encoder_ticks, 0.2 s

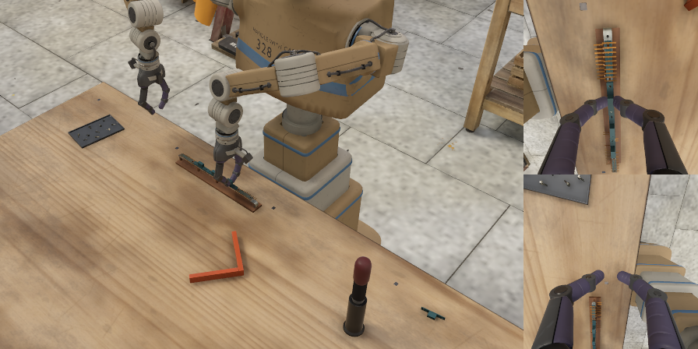R joints 119 44 -119 124 -72 11 -14, 332 -298 111, -1 -1 -100, -100 -1 1, 18, tips 0 -18 146, 0 17 147. L joints 105 -6 -117 86 -62 14 3, 373 41 47, 0 -1 -100, 100 -1 0, 3, tips 0 10 146, 0 -10 146. Torso joints 433. Base. Camera 1225 938 1178, -55 -50 -67, -66 75 -1
3400,2546,691,3454,1230,2171,1887,18,0,-18,146,0,17,147,3240,1977,714,3028,1345,2208,2077,3,0,10,146,0,-10,146,433,0,0,2048

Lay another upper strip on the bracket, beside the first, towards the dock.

3400,2547,691,3454,1230,2171,1887,19,0,-18,146,0,18,147,3236,1977,712,3027,1346,2205,2078,0,0,2,143,0,2,141,433,0,0,2048
